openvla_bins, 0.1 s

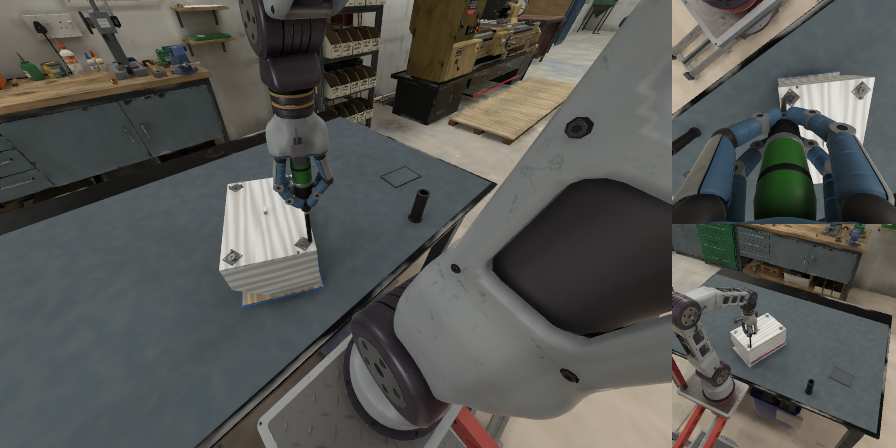R -59 -55 434, 0 71 71, -98 13 -13, 4, tips 18 -10 145, 18 10 145, -18 12 145, -18 -12 145. Base. Camera 570, 0 -70 -72

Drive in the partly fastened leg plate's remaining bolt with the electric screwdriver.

128 128 129 128 128 128 0 128 128 128 128 128 128 128 128 128 128 128 128 128 128 128
